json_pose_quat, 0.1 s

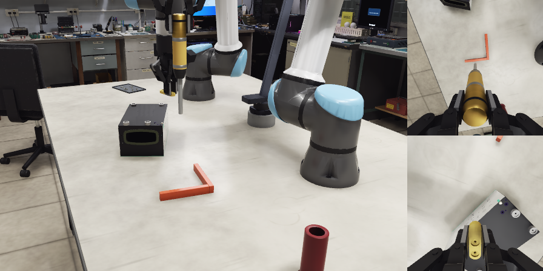R 372 74 195, -1 -2 -100, 94 34 -1, 17. L 449 340 401, 0 0 -100, -97 24 0, 30. Camera 755 1112 471, -40 -84 -36, -91 42 1
{"right": {"position": [0.372, 0.074, 0.195], "rotation": [0.003, 0.575, 0.818, -0.009], "gripper": 0.017}, "left": {"position": [0.449, 0.340, 0.401], "rotation": [0.000, -0.617, 0.787, 0.000], "gripper": 0.030}}

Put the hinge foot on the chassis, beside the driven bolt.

{"right": {"position": [0.404, 0.104, 0.176], "rotation": [0.001, 0.647, 0.762, -0.005], "gripper": 0.000}, "left": {"position": [0.449, 0.341, 0.402], "rotation": [-0.001, -0.617, 0.787, -0.001], "gripper": 0.000}}
